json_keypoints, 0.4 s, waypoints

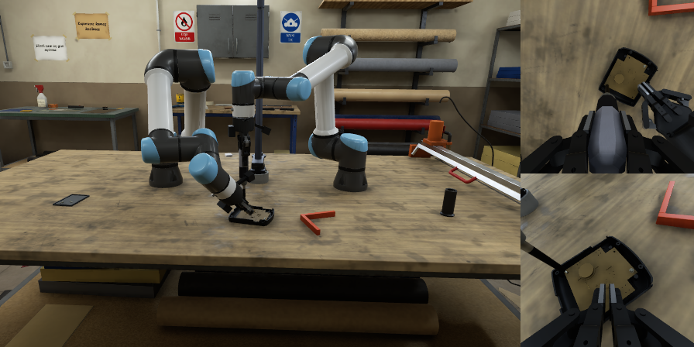R 485 -14 813, -61 41 -68, 69 69 -21, 4. L 384 -34 962, 0 1 -100, 97 26 0, 31. Camera 1589 66 1260, -96 -3 -28, -4 100 1
{"right": {"points": [558.0, -63.0, 894.7, 476.7, -22.8, 815.2, 493.6, -5.9, 810.2]}, "left": {"points": [384.1, -35.0, 1081.7, 408.8, -27.1, 961.7, 359.1, -40.3, 961.6]}}

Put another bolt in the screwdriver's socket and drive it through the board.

{"right": {"points": [557.9, -63.1, 894.6, 475.6, -23.8, 815.4, 494.4, -5.1, 809.8]}, "left": {"points": [384.2, -35.0, 1077.8, 404.2, -28.4, 957.9, 363.8, -39.1, 957.8]}}
